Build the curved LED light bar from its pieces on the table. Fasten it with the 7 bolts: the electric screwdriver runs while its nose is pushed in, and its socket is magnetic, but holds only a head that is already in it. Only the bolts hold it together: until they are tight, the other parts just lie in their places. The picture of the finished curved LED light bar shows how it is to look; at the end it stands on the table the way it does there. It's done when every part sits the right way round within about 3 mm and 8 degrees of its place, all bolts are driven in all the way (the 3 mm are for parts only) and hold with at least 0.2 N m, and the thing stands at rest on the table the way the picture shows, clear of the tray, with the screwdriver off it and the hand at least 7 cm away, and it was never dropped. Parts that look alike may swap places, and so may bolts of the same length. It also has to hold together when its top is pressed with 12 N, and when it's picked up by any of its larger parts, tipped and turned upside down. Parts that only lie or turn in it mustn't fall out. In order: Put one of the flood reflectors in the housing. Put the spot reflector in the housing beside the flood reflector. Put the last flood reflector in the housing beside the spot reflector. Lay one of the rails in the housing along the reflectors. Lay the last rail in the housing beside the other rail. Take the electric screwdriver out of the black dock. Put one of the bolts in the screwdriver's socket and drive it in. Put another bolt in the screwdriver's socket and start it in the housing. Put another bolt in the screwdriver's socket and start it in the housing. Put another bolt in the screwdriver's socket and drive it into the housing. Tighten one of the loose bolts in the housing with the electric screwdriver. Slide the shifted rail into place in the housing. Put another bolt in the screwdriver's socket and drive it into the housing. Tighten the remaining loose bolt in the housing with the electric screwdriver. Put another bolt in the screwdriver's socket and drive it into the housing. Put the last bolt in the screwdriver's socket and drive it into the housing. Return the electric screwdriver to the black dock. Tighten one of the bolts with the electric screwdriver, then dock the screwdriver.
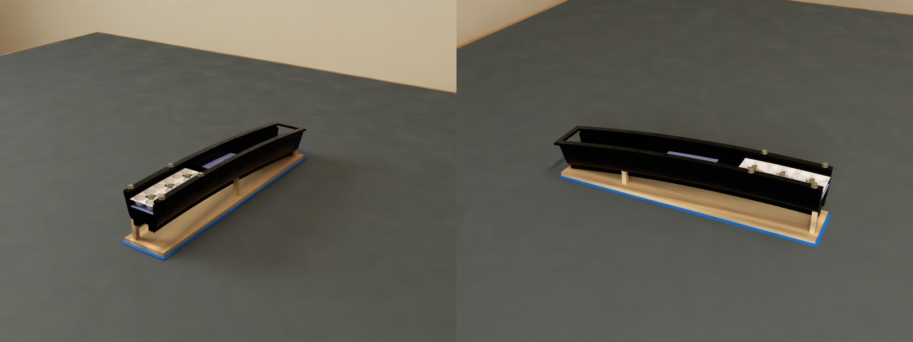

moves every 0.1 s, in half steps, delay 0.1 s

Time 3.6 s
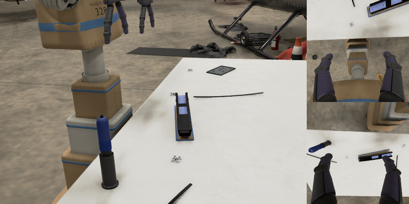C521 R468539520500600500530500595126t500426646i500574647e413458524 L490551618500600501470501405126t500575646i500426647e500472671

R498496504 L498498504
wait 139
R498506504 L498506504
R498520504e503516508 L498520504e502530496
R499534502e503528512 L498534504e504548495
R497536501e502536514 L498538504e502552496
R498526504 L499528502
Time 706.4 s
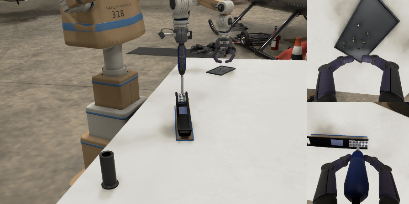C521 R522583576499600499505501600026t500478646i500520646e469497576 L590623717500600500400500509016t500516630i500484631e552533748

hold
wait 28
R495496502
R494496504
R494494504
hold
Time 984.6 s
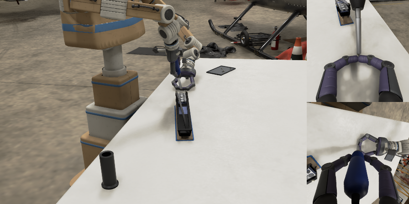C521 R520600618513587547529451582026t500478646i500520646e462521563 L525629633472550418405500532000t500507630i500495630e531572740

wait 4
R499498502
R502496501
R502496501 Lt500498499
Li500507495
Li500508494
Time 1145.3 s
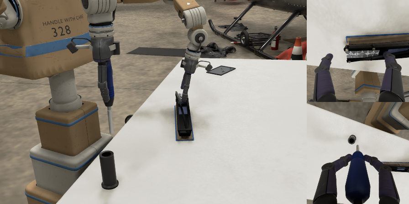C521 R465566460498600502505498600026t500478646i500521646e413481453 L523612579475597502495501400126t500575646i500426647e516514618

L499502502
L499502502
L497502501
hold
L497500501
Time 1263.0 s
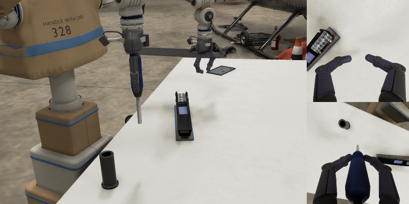C521 R483565471500600499501501600026t500478646i500521646e429483468 L547598599500600500566500575030t500524632i500478631e516507637

Lt500500499
B500502500
B499507500
B497514499
B495521499
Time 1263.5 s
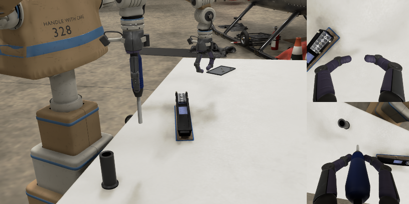C521 R484565472500600500501500600026t500478646i500521646e429483469 L548598600500600500567500575029t500523630i500477631e516507638

B493528499
L498498504 B491536498
B490543497
B489549498
B488553498
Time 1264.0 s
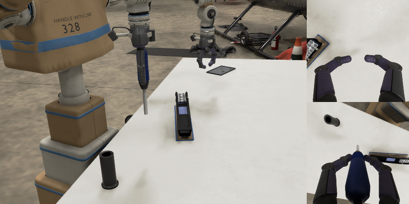C521 R488565490500600499502501600026t500478646i500521646e433482485 L553598616500600500567500574029t500523630i500477631e521507653

B487557497
B486562497
B485564497
B485566497
B485566497
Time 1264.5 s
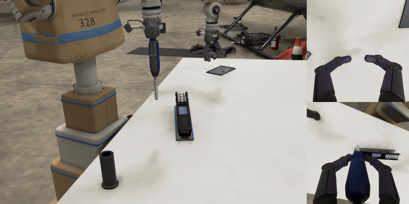C521 R497565519500600499503501600026t500478646i500521646e441482514 L563598646500600500568500573029t500523630i500477631e531507681

B485565497
B485566497
B486563497
B486561497
B487557497
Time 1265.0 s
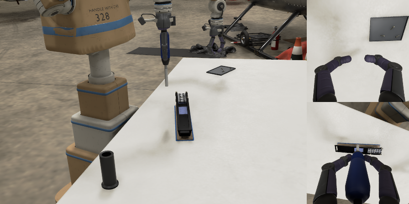C521 R507564554500600499504501600026t500478646i500521646e452483553 L575598680500600500569500573029t500523630i500477631e544507718

B488552497
B489547498
B490541498
B492534498
B494528499
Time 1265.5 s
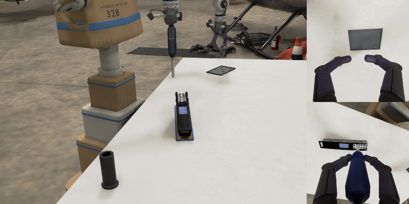C521 R514564576500600499505501600026t500478646i500521646e459483575 L583598701500600500569500572029t500523630i500477631e552507740

B496521499
B497512499
hold
hold
hold
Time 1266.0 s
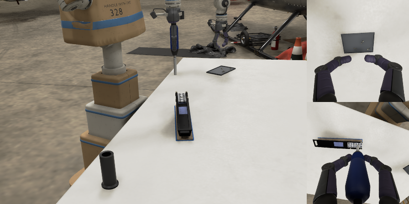C521 R515565582500600499505501600026t500478646i500521646e460483581 L585598706500600500569500572029t500523630i500477631e554507745

hold
hold
hold
hold
hold
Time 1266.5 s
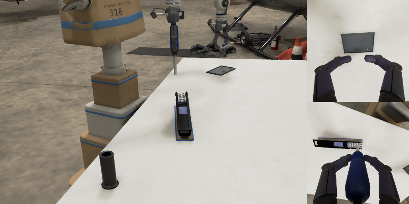C521 R516565582500600499505501600026t500478646i500521646e461483581 L585598706500600500569500572029t500523630i500477631e554507746

hold
hold
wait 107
L497500501500502500500
L501526503500522500500t500498499i500504498
L506556507500546500500t500495498i500508497
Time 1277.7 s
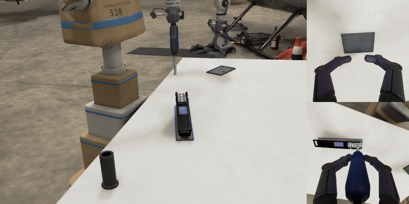C521 R515565581500600499505501600026t500478646i500521646e461483581 L585599706500600500571500571029t500523630i500478631e554507745

L508576510500560500500t500492497i500512495
L507578514498562499500t500493497i500511495
L504578515498562499500t500493498i500509497
L502574514498558499500t500494499i500507498e499556487
L500548509499538497500t500495499i500505499
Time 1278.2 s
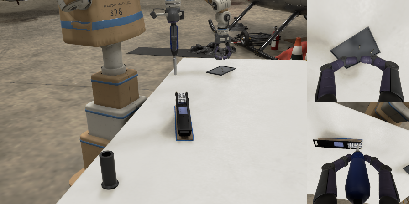C521 R516565581500600499505501600026t500478646i500521646e461482581 L587619709499600500597501525004t500513626i500492625e555516742

L498516504499516497500t500505504i500491506
hold
hold
hold
hold
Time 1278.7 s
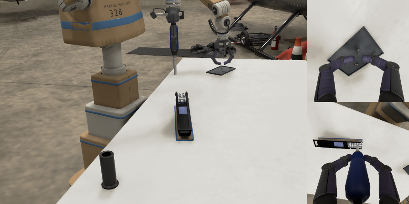C521 R515565581500600499505501600026t500478646i500521646e460483581 L588623710500600500599501514016t500517630i500484630e555521742

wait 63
Lt500498500i500501500
L497506501500496500500
L498522499500492500500
L496528498500492500500
L496524498
L497514501501498498500
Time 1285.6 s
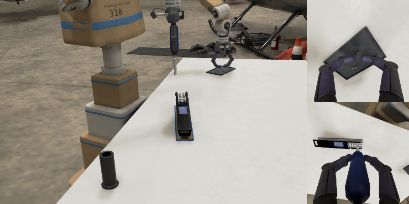C521 R516565581500600499505501600026t500478646i500521646e461483581 L588628710499600500598501518013t500515630i500485630e555524740

hold
hold
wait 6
L496500498
L498502499
L498502499
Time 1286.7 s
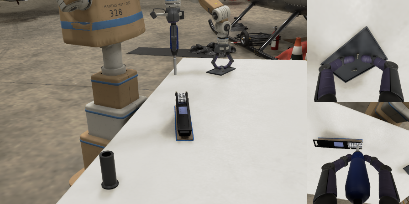C521 R515565581500600499505501600026t500478646i500521646e461483581 L588630710500600500598500519013t500515630i500485630e554526739

L496500500
L496500500
L496500500
Lt500501500
hold
Li500500501
Lt500501501
Le497516497
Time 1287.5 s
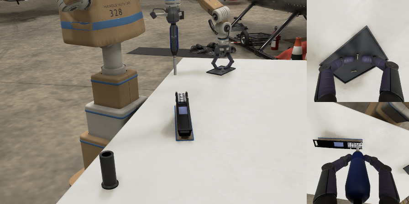C521 R515565581500600499505501600026t500478646i500521646e461483581 L588631710500600500598500519013t500515629i500486630e554526739

hold
hold
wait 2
L496500500500502500500t500498499i500504498
Lt500497499i500505498
hold
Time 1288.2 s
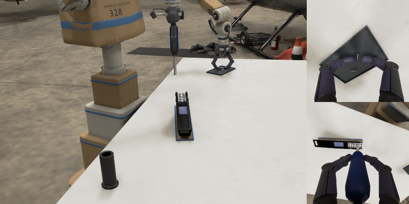C521 R515565581500600499505501600026t500478646i500521646e461483581 L588631710500600500598500518012t500515629i500486630e554528739

Lt500498500i500503499
Lt500498500
Li500502500
L496496500t500498500i500502500
Li500502500
Lt500498500i500502500
Li500502500
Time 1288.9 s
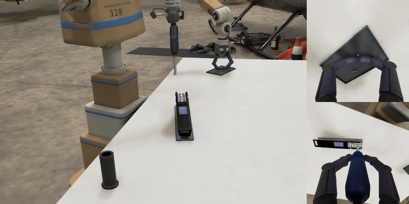C521 R515565581500600499505501600026t500478646i500521646e461483581 L588631710500600500598500518001t500510628i500493628e554528740

Lt500498500i500502500
hold
Lt500498500i500502499
hold
Li500502499
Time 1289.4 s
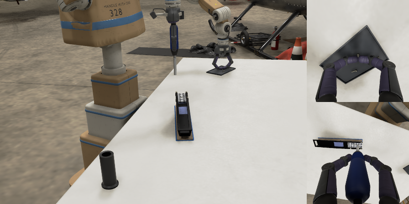C521 R515565581500600499505501600026t500478646i500521646e461483581 L588631710500600500598500518000t500508628i500494629e554528740

L497496501t500499500i500501500
Lt500501501i500499501
L499498502t500499500i500502499
Li500503498
Ri500477490 Lt500498500
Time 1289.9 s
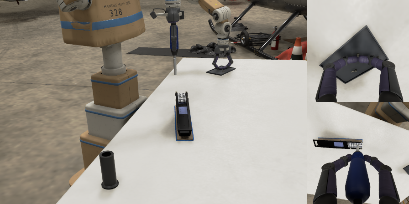C521 R515565581500600499505501600026t500478646i500521646e461483581 L588631710500600500598500518000t500508629i500493629e554528739

L496500500
Li500503499
Li500504499
L496498500
hold
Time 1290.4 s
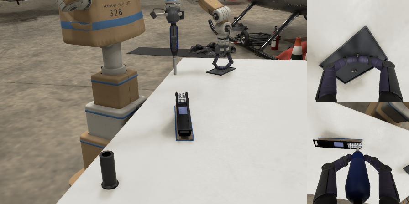C521 R515565581500600499505501600026t500478646i500521646e461483581 L588631710500600500598500518000t500508629i500494629e554528739

hold
Lt500498499
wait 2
Le496522498
hold
L495500502500498500500
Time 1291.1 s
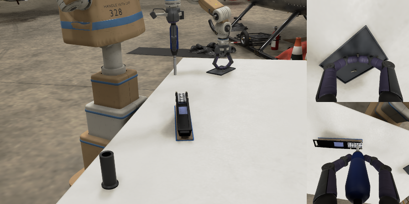C521 R515565581500600499505501600026t500478646i500521646e461483581 L588631710500600500598500518000t500508629i500494630e554529740

hold
hold
Lt500494497i500509495
Lt500490494i500515490
L497498501t500490493
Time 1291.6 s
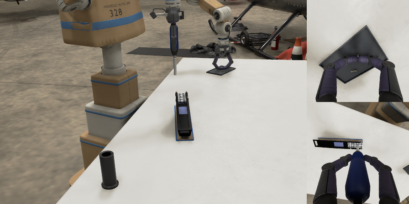C521 R515565581500600499505501600026t500478646i500521646e461483581 L588631710500600500598500519000t500508629i500494629e554530740

L497494501t500489493i500517489
L495490502t500489492i500517488
L495486502t500488492i500518488
L497482501i500518487
L496476498t500488491i500519486
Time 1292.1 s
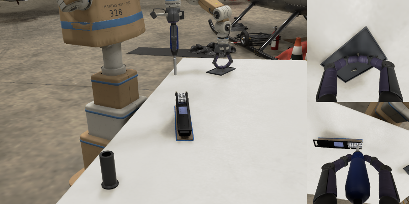C521 R516565581500600499505501600026t500478646i500521646e461483581 L588629710500600500598500519000t500507629i500494630e554529741

L496480498i500520485
Lt500487490
L496494500t500487491i500519486
Lt500489493i500516489
Lt500492495i500513492
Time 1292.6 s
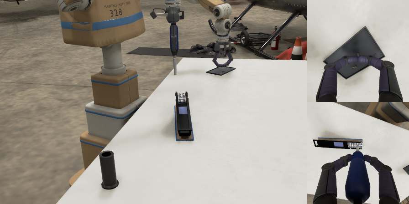C521 R516565581500600499505501600026t500478646i500521646e461483581 L588627710500600500598500519000t500507629i500494630e554528742

Lt500495497i500509495
Lt500497498i500505497
Lt500498498
hold
hold
Li500504498
hold
hold
Lt500497499
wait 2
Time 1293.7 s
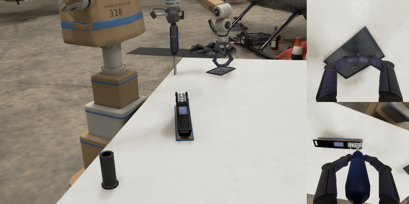C521 R515565581500600499505501600026t500478646i500521646e461483581 L588627710500600500598500519000t500507629i500495630e554528742

Li500504497
hold
hold
hold
Rt500517493
hold
hold
Rt500516494
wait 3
Li500505497
hold
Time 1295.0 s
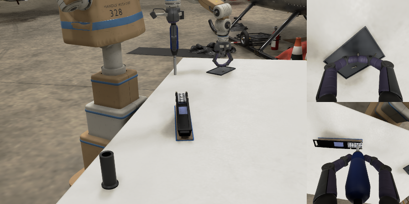C521 R515565581500600499505501600026t500478646i500521646e461483581 L588627710500600500598500519000t500506629i500495630e554528742

hold
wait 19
L494496495497496501500
L486496487495488502500
L473494472491474505500
L459492459486460507500
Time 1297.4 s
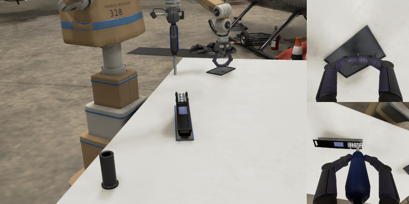C521 R516565581500600499505501600026t500478646i500521646e461483581 L587627709499600498598502522000t500506629i500495630e554528743

L451492449483450512500
L449492444481446513500
L448492441481446518500
Ri500476490 L448494441482444520500
L448494441483444523500
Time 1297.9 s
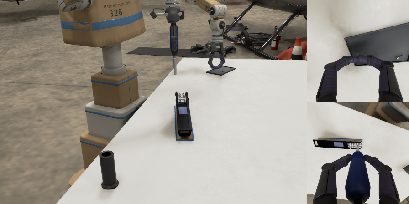C521 R515565581500600499505501600026t500478646i500521646e461483581 L576626695493598482579517559000t500506629i500495630e553532748

L449494442483444523500
L449494442484446526500
L449496444485448528500
L447496443487448529500e492526499
L447494443488448532500
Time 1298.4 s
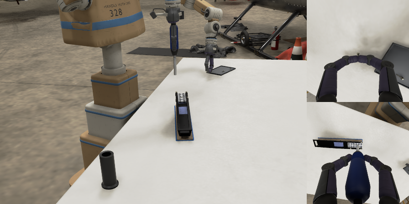C521 R515565581500600499505501600026t500478646i500521646e461483581 L563625680485592463536539585000t500506630i500495630e551539750

L444492439487448534500
L446494440488452536500
R496498505503502499500 L448494439488454536500
R495504511505504498500 L448494439489452539500
R492510523513508495500 L449494442490454542500
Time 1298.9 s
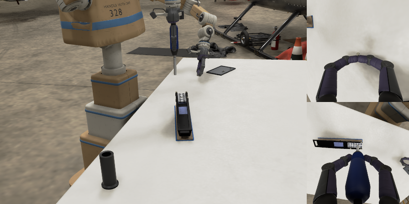C521 R515565582500600500506500600026t500478646i500521646e460483581 L549624664479582447483550585000t500506630i500495630e547547750

R489518534521514492500 L448494439491456544500
R486522540526518492500 L447494438491458544500
R487524543530518492500 L444492439493460545500
R487524543532518493500 L445494442494462548500e475538478
R487524543532518493500 L449496444494464548500
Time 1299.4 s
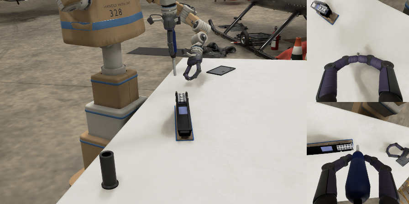C521 R514570591507598517517482597026t500478646i500521646e455489570 L536623647473568432434539565000t500506630i500495630e541558746

R488524545531518494500 L449498444495464550500
R487526547533518495500 L449500444494466552500
R492530547528514495500 L459508455496474542500
R496540547523512497500 L470520469497484527500
R503552547516508498500 L487526485499492513500
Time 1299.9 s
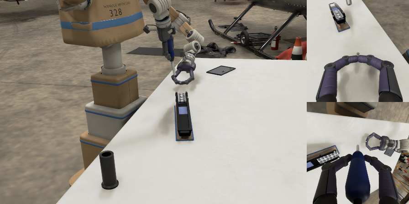C521 R512577603516590541530456585026t500478646i500521646e448502559 L523623633468552421409505540000t500506630i500495630e533568740

R509566548 L493528497
R511566543 L498520504
R508556535 L500512504
R503546528 L499506502
R502536521e518520515
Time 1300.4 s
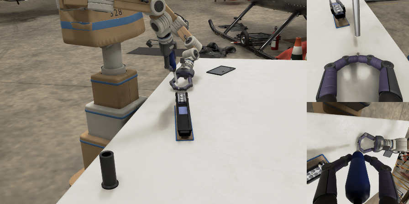C521 R515593613518587547533450580026t500478646i500521646e452515561 L522629631468550420407500537000t500506630i500495630e530571737

R502522514 Le502498496
R502512510
R499508506
hold
hold
